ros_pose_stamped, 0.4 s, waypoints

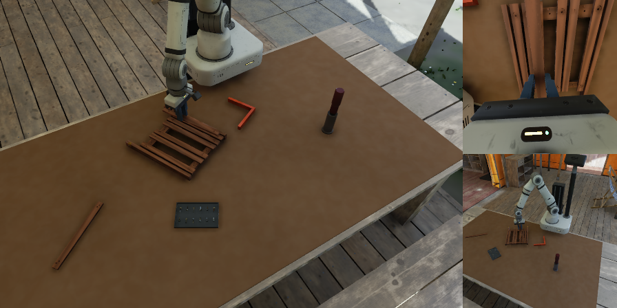R 308 -304 881, 0 2 -100, 42 -91 -2, 20. Base. Camera 1200 -693 1849, -51 35 -78, 56 83 1
pose: {position: {x: 0.3077, y: -0.3036, z: 0.8812}, orientation: {x: -0.976, y: -0.216, z: 0.000, w: 0.009}}
gripper: {position: 0.0204}
base: {forward: 0.0000, left: 0.0000, turn_left: 0.000}

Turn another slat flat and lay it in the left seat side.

pose: {position: {x: 0.3028, y: -0.3343, z: 0.8277}, orientation: {x: -0.979, y: -0.203, z: 0.000, w: 0.003}}
gripper: {position: 0.0147}
